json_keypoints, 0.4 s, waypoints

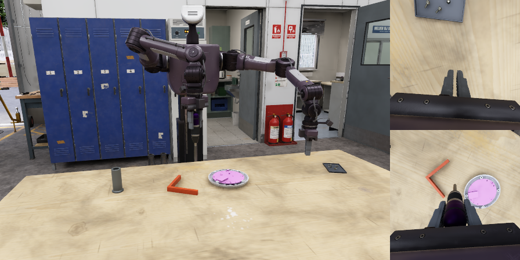R 542 -86 1024, 0 0 -100, -50 86 0, 34. L 521 461 854, 0 0 -100, 94 -34 0, 6. Base. Camera 1615 -293 1273, -95 18 -24, 19 98 -2
{"right": {"points": [541.8, -85.5, 1144.1, 555.5, -109.1, 1024.1, 528.2, -62.0, 1024.1]}, "left": {"points": [520.5, 461.6, 974.2, 532.9, 456.9, 854.2, 508.5, 465.8, 854.1]}, "base": [0.0, 0.0, 0.000]}

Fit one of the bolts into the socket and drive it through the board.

{"right": {"points": [541.5, -86.2, 1145.1, 546.7, -94.9, 1025.1, 536.6, -77.6, 1025.1]}, "left": {"points": [520.3, 460.6, 974.6, 533.7, 455.9, 854.6, 507.4, 465.5, 854.6]}, "base": [0.0, 52.8, -0.001]}
